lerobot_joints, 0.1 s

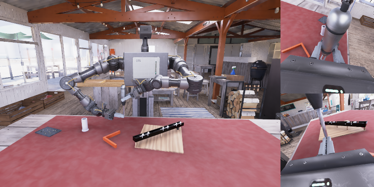R joints 39 67 -119 119 33 26 -148, 283 -198 92, 34 93 -9, 94 -34 0, 2. L joints 73 6 -96 124 -26 -31 -96, 286 -190 224, -7 -87 -48, -100 8 -1, 35. Torso joints 743. Base. Camera 1359 -188 527, -96 11 -24, 11 99 0
{"right_j1.pos": 39.0, "right_j2.pos": 67.5, "right_j3.pos": -119.4, "right_j4.pos": 119.1, "right_j5.pos": 33.0, "right_j6.pos": 26.2, "right_j7.pos": -148.0, "right_grip.pos": 2, "left_j1.pos": 72.6, "left_j2.pos": 5.6, "left_j3.pos": -96.4, "left_j4.pos": 124.1, "left_j5.pos": -26.2, "left_j6.pos": -30.8, "left_j7.pos": -96.2, "left_grip.pos": 32, "t1.pos": 742.8, "forward.pos": 0.0, "left.pos": 0.0, "turn_left.pos": 0.0}

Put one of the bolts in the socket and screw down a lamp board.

{"right_j1.pos": 40.2, "right_j2.pos": 68.8, "right_j3.pos": -119.5, "right_j4.pos": 121.2, "right_j5.pos": 31.2, "right_j6.pos": 24.3, "right_j7.pos": -148.5, "right_grip.pos": 5, "left_j1.pos": 72.6, "left_j2.pos": 5.5, "left_j3.pos": -96.5, "left_j4.pos": 124.0, "left_j5.pos": -26.4, "left_j6.pos": -30.7, "left_j7.pos": -96.0, "left_grip.pos": 0, "t1.pos": 742.7, "forward.pos": 0.1, "left.pos": 0.1, "turn_left.pos": 0.0}
